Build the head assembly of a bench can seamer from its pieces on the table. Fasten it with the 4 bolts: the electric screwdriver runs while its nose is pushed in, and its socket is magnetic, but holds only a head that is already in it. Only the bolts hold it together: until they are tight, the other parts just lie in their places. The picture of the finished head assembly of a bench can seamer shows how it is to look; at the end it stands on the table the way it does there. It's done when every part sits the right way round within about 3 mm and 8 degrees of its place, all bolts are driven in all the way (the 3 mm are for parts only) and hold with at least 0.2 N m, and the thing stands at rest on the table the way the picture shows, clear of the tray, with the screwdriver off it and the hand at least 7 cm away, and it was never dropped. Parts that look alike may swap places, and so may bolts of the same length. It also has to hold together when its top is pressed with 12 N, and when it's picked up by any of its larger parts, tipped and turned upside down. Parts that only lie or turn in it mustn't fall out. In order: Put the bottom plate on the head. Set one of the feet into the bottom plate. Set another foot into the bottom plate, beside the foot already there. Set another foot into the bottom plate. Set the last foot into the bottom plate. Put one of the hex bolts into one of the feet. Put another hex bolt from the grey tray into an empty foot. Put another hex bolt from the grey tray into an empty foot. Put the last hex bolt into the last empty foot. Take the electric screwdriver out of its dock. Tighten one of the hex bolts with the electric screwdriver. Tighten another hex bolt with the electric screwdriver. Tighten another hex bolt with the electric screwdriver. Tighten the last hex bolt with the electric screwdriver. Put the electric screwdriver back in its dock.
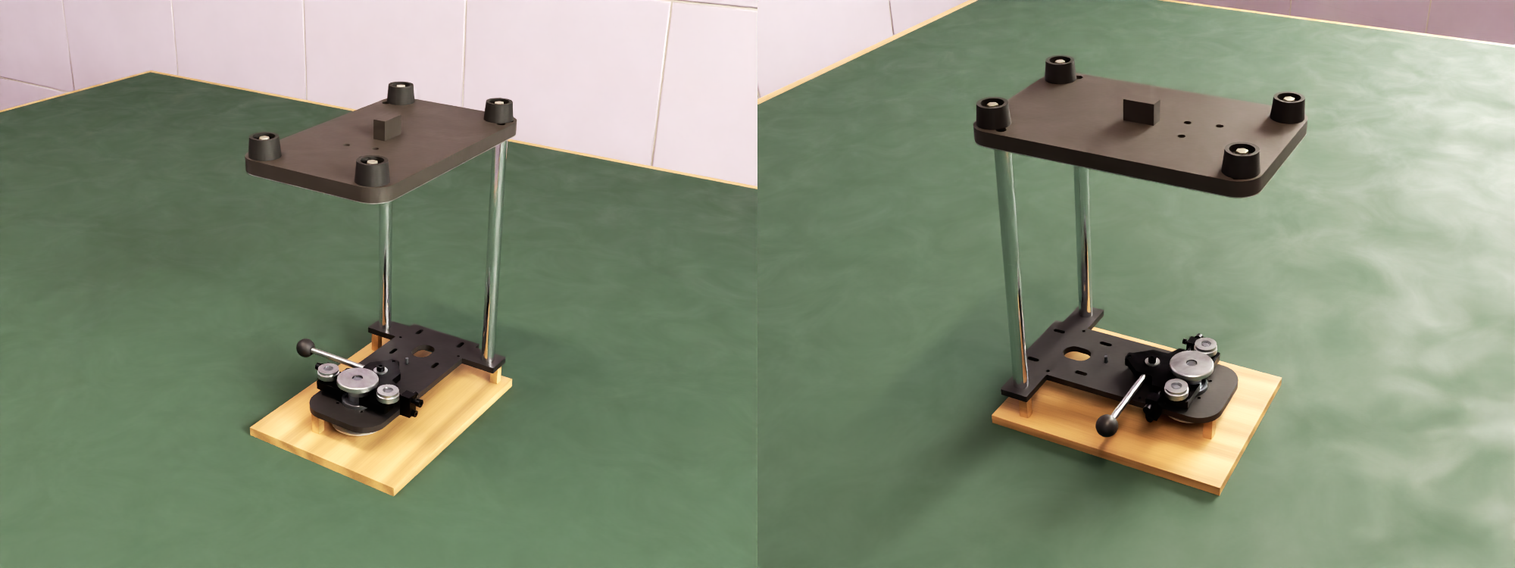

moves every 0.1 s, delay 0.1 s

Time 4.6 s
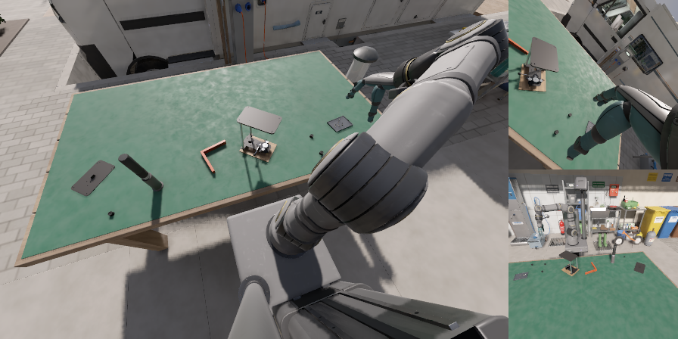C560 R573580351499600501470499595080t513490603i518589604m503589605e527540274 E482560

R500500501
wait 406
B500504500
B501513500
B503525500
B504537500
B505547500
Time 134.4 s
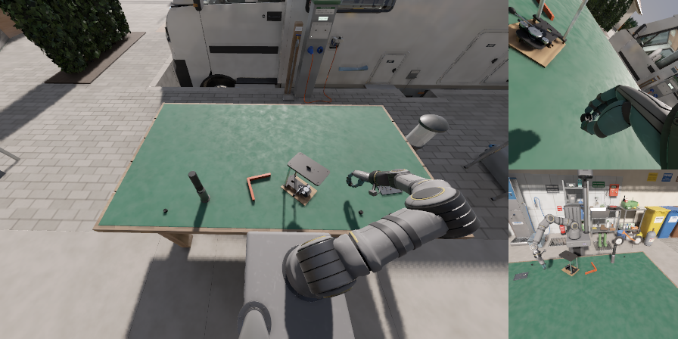C554 R614677356499600500456500590011t513528604i520553605m505550606e594584284 E501555

R448456516500505501500
R447455517499505501500
R446455517499505501500
R445454517499505501500
R445454517500505501500
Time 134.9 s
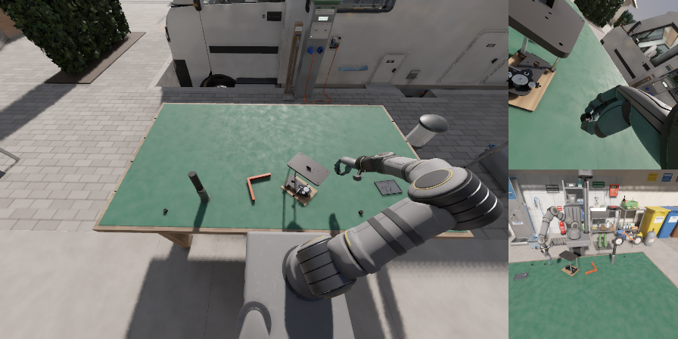C554 R594660363499600500463500593011t513528604i520553605m505550606e583567284 E501555

R445454516500505501500
R445455516500506501500
R445459516499506501500
R444464516499505501500
R445473515499505501500
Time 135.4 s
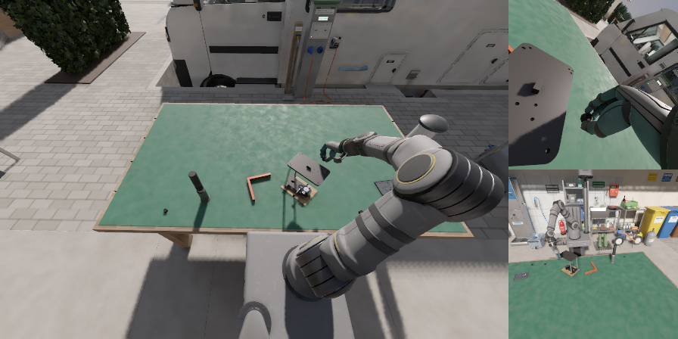C554 R573642369498600499470500595011t513528604i520553605m505550606e567554283 E501555

R447482514500504500500
R452491513500504500500
R460500511500504501500
R469506509
R478510507500502501500
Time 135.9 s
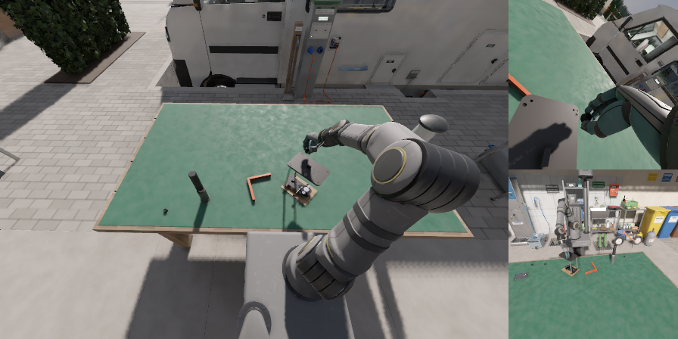C554 R554637374498600499475501597011t513528604i521553605m505550606e555549284 E501555

R486510505
R493508503
R497506502
hold
hold
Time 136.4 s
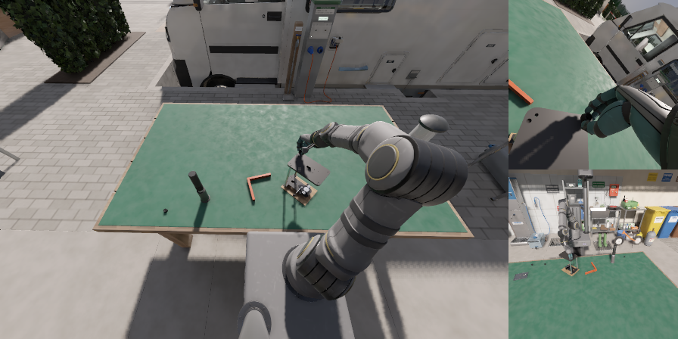C554 R549640376497600499477500597011t513528604i521553605m505550606e554550287 E501555

hold
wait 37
Rm500497499
hold
hold
hold
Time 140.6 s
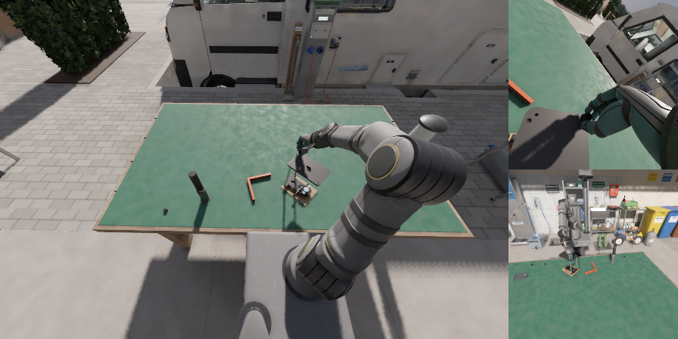C554 R549641376497600499477500597011t513528604i520553605m505550605e554550287 E501555

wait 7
R501501500
R501502500501500500500
R501503500
R501504500
R500504500501500499500
R500504500
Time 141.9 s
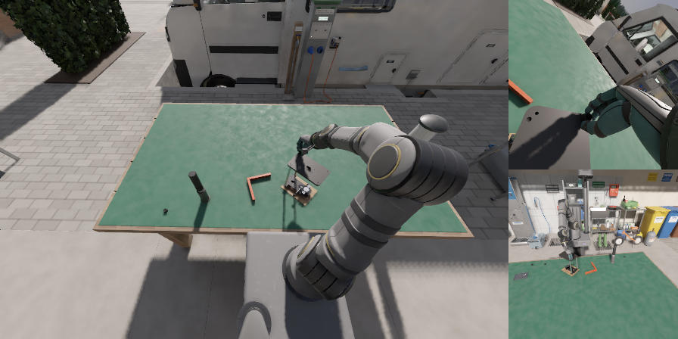C554 R550642376497600500477500597011t513528604i521553605m505550605e555550287 E501555

hold
hold
hold
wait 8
Rt500502499i499499499m500498499
Rt500501500i500499500m500499500
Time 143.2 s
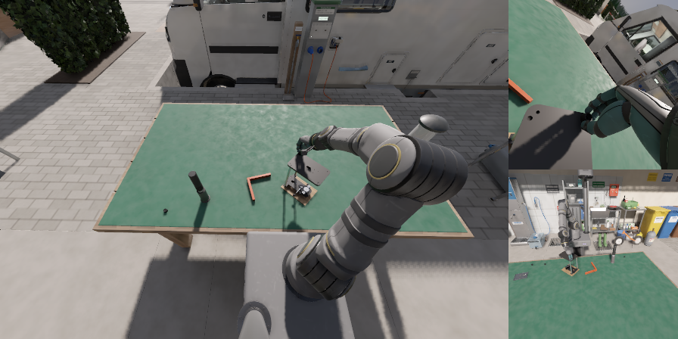C554 R550643376498600500477499597011t513528604i520553605m505550605e555550287 E501555

Rt500499500i500501500m500501500
Rt500499500i500502500m500502500
Rt500498500i500503500m500503500
Rt500497500i500503500m500503500
Rt500493500i500507500m500508500
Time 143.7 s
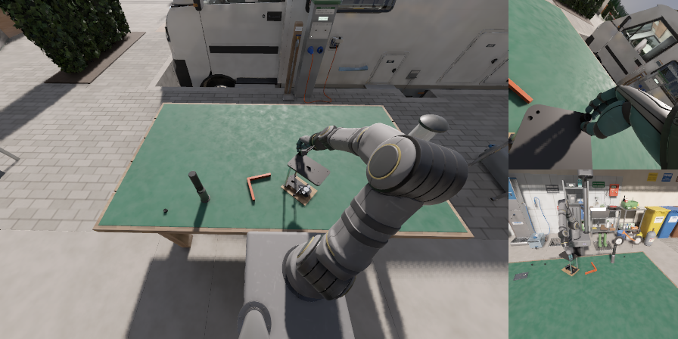C554 R550643376498600500477499597015t512526605i520555605m505552606e555550287 E501555

Ri500504500
hold
hold
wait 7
R501499500
R501496500
